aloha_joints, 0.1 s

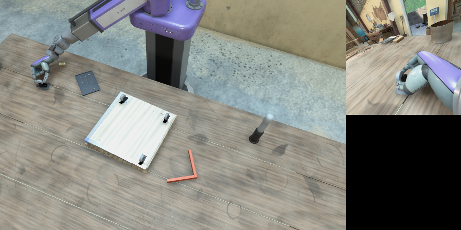R joints 57 60 98 87 -35 -37, 532 -445 45, 77 36 -53, 42 -91 0, 8, tips 15 26 122, 15 67 123, 7 32 70, -8 29 64, -17 31 57. Torso joints 690. Base. Camera 1111 439 1107, -51 -14 -85, -35 94 5
[0.991, 1.045, 0.098, 1.527, -0.616, -0.654, 0.09, 0.015, 0.026, 0.122, 0.015, 0.067, 0.123, 0.007, 0.032, 0.070, -0.008, 0.029, 0.064, -0.017, 0.031, 0.057, 0.690, 0.000, 0.000, 0.000]

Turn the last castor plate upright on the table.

[0.991, 1.038, 0.099, 1.536, -0.616, -0.665, 0.00, 0.016, 0.047, 0.114, 0.018, 0.046, 0.117, 0.007, 0.032, 0.070, -0.008, 0.029, 0.063, -0.016, 0.031, 0.058, 0.690, 0.000, 0.000, 0.000]
